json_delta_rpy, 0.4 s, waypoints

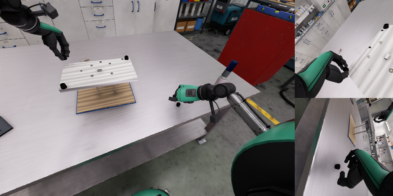R 445 -375 30, 43 -25 -87, 50 87 0, 18, tips 17 24 106, 17 70 107, 6 44 74, -10 40 66, -22 39 60. L 711 69 204, -7 -2 -100, -90 43 6, 11, tips 16 -36 124, 24 -61 125, 5 -61 124, -10 -43 56, -21 -42 51. Base. Head -24 39. Camera 151 -36 492, 59 -32 -74, -40 -91 7

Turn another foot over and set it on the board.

{"right": {"position": {"x": 0.6, "y": 0.1, "z": -0.4}, "rotation": {"roll": 0.0, "pitch": -0.1, "yaw": -0.1}, "thumb": {"thumb_x": 0.1, "thumb_y": -0.2, "thumb_z": 0.0}, "index": {"index_x": 0.0, "index_y": 0.1, "index_z": 0.1}, "middle": {"middle_x": 0.0, "middle_y": 0.0, "middle_z": 0.1}, "ring": {"ring_x": 0.0, "ring_y": -0.1, "ring_z": 0.0}, "little": {"little_x": 0.1, "little_y": 0.0, "little_z": 0.1}}, "left": {"position": {"x": 2.4, "y": -0.7, "z": -13.9}, "rotation": {"roll": 0.7, "pitch": -4.2, "yaw": -4.7}, "grip": 0.00, "thumb": {"thumb_x": 0.9, "thumb_y": -5.7, "thumb_z": -2.2}, "index": {"index_x": -0.3, "index_y": 2.7, "index_z": -0.8}, "middle": {"middle_x": 0.8, "middle_y": 1.9, "middle_z": -0.9}, "ring": {"ring_x": -0.1, "ring_y": 0.6, "ring_z": 0.1}, "little": {"little_x": 0.3, "little_y": 0.0, "little_z": 0.1}}}
